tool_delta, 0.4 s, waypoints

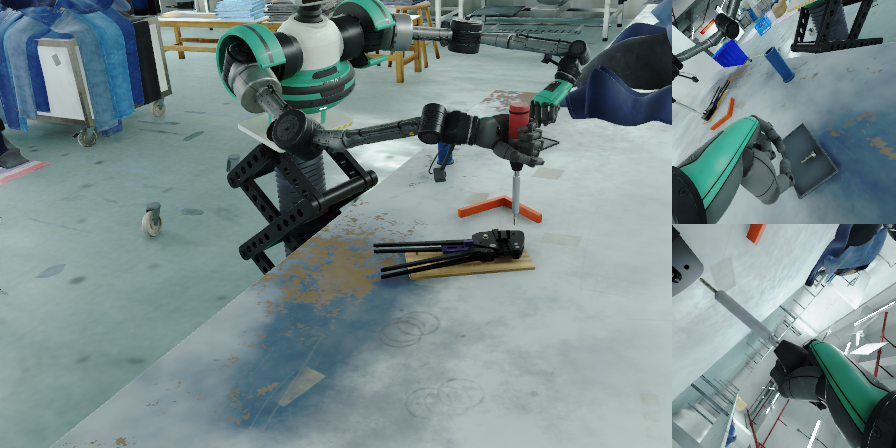R 353 498 1273, 67 10 -73, 71 19 68, 0, tips 37 65 102, 20 34 73, 5 32 73, -9 28 70, -21 27 69. L 519 669 1907, -3 100 -1, 86 3 50, 2, tips 17 -34 106, 19 -60 108, 6 -43 74, -10 -40 66, -21 -39 60. Base. Camera 720, -4 43 90, 100 9 0

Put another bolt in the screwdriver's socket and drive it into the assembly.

R499500500500501500500t497507496i502511479m500510482r499512480l498513479 L501501509500500500499t500500500i500500500m500500500r500500499l500500500 B500500500
